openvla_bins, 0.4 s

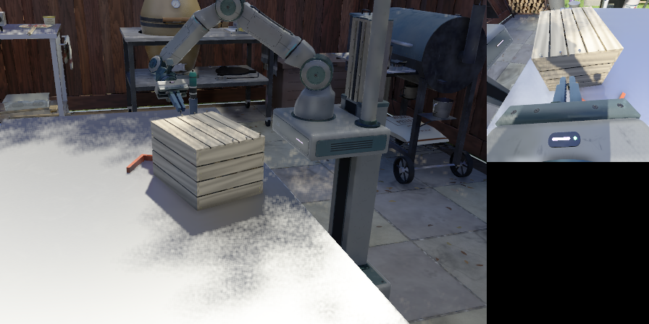R -222 -193 1718, 41 75 -52, -87 14 -48, 6. Base. Camera 662, 2 -93 -37

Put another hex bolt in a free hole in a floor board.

128 120 65 81 126 100 0 128 128 128
